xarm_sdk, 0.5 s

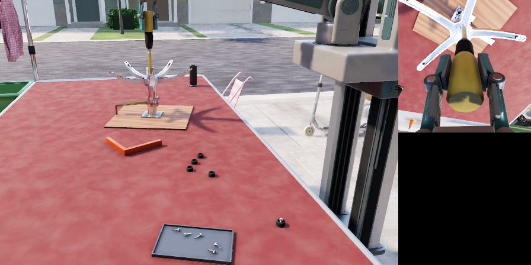R 697 -166 351, 1 1 -100, 95 32 1, 34. Base. Camera 783 1169 456, -19 -91 -36, -98 20 0
arm.set_servo_cartesian([697.2, -165.6, 351.5, 179.6, -0.3, 108.6])
arm.set_gripper_position(303)
base.move(0.0, 0.0, 0.0)

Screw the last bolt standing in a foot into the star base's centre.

arm.set_servo_cartesian([685.3, -119.3, 397.8, 179.5, -0.2, 109.1])
arm.set_gripper_position(178)
